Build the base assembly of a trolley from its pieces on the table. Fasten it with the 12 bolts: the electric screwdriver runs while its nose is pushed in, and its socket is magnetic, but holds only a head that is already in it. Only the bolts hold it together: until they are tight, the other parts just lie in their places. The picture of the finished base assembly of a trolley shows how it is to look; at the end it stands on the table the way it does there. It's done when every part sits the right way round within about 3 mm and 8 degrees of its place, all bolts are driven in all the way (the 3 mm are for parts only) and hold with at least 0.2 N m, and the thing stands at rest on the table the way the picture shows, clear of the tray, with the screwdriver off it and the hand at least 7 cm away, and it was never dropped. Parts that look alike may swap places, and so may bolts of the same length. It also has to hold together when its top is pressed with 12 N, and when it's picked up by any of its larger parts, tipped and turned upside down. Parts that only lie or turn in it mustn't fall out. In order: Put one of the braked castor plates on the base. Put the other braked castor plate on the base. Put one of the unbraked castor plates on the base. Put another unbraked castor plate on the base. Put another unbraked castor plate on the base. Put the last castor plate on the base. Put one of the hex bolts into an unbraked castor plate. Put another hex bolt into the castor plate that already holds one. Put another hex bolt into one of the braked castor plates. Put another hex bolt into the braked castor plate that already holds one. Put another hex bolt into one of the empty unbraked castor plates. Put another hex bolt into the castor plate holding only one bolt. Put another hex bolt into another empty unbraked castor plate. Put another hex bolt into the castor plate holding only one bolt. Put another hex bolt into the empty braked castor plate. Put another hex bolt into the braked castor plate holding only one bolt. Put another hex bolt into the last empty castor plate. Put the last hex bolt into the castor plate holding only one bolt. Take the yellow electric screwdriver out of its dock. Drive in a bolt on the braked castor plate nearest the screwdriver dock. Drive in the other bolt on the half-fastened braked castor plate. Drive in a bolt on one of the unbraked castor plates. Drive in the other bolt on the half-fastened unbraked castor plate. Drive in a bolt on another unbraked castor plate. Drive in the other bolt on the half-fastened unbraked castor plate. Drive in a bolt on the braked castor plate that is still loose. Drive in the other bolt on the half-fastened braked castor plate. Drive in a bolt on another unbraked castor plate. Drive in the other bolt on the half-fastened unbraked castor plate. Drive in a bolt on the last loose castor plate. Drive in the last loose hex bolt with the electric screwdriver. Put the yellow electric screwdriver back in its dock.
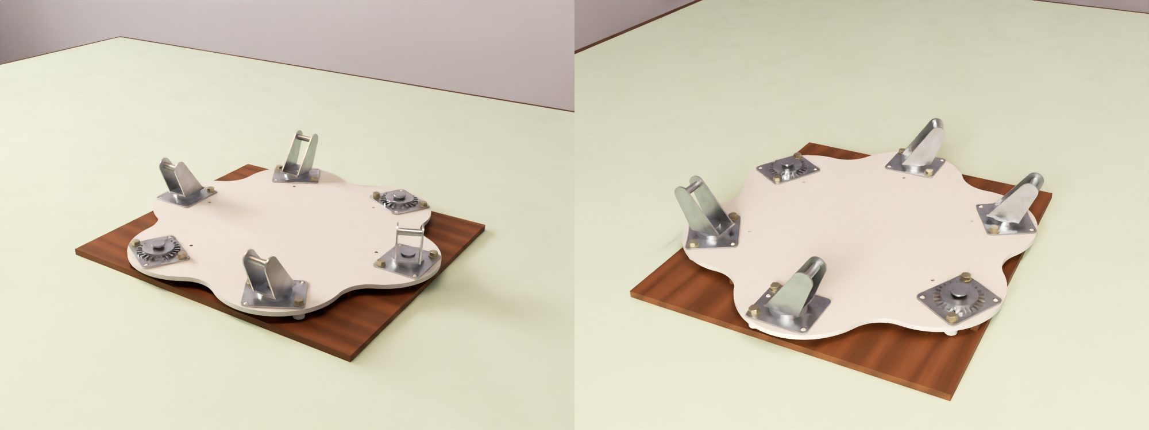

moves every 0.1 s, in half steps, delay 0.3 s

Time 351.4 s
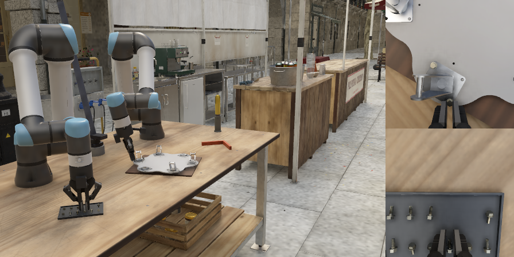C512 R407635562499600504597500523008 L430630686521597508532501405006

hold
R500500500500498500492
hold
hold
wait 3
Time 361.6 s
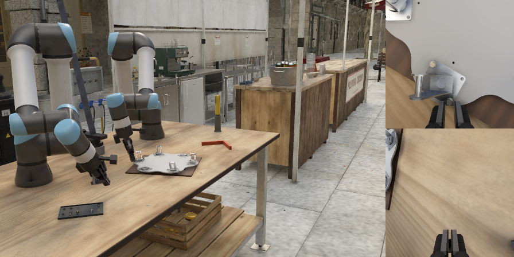C512 R421624595529579553494557418003 L430630686522597507533500405011

R518498547552552541500 L498456465502532504500
R518496547554550542500 L505464450502548507500
R517496545555546543500 L513474435502562510500
R516496547555542546500 L516480428501572508500
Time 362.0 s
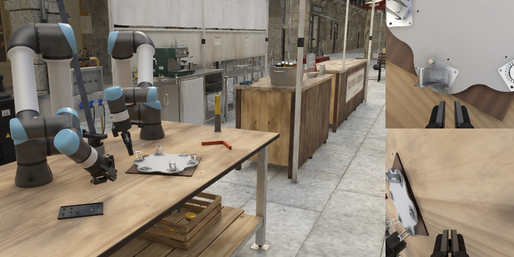C512 R425623604536566566447573456003 L429621683521598506527500404011

R516494547557538547500 L516482425499578507500
R516494547557536547500 L513482422498582506500
R515496541554530545500 L507482423496580505500
R513496537548526542500 L510482422495580503500
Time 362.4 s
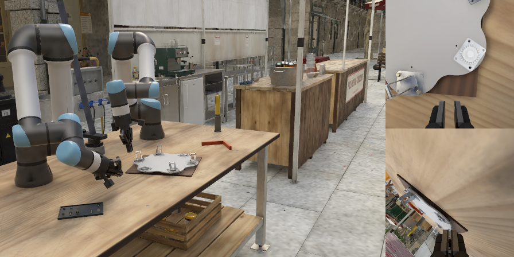C512 R429622614542549576418556509003 L430614670516599499482502402011

R511496527537518531500 L511484424493580499500
R509496518525510520500 L511482421491582498500
R504498508514504512500 L512486427491576498500
R500500503505502504500 L515494435490570497500
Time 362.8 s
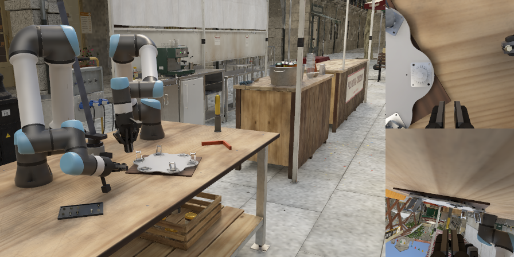C512 R432621624547533582412514545003 L432610652509599490428499430011

L511504449491556495500
L507510464493540496500
L501514480496522499500
L499514492497508500500
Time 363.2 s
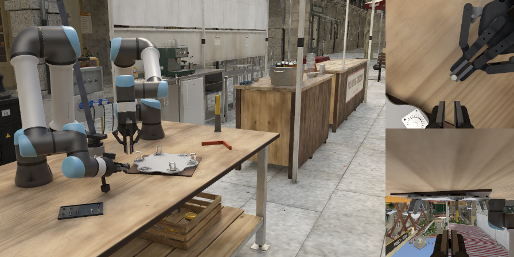C512 R433621626548527583414500550003 L435608636502598481402498481011

L497510497
hold
hold
hold
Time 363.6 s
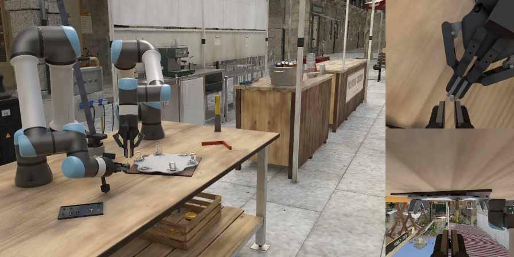C512 R433621626548527583414500550003 L436610631499598478400500501011

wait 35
L500504500
L500508500
L499514502
L499516502
